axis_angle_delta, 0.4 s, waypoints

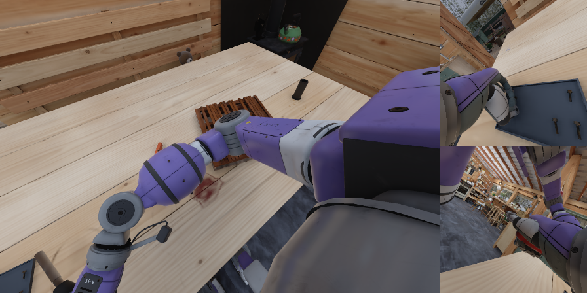R 177 199 92, -40 44 -81, -52 62 59, 0, tips 67 94 79, 21 35 72, 5 35 71, -11 33 66. L 427 479 -3, 7 3 -100, -92 -39 -8, 0, tips 18 -40 104, 20 -54 106, 7 -45 63, -10 -43 56. Base. Head -38 55. Camera 159 -45 487, 45 -35 -82, -62 -79 0

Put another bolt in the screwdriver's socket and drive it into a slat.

right position: 0.1 0.0 0.1; rotation: -0.22 -0.98 0.00 0.3; thumb: -0.3 0.2 0.0; index: 0.1 0.1 -0.5; middle: 0.0 0.3 -0.7; ring: 0.0 0.3 -0.7
left position: -0.1 -0.1 0.8; rotation: 0.14 0.94 -0.30 0.2; thumb: 0.1 -0.4 -0.1; index: 0.0 0.5 -0.2; middle: 0.0 0.1 0.1; ring: 0.0 0.0 0.0
base: 0.0 0.0 0.0
head: 0.1 0.0
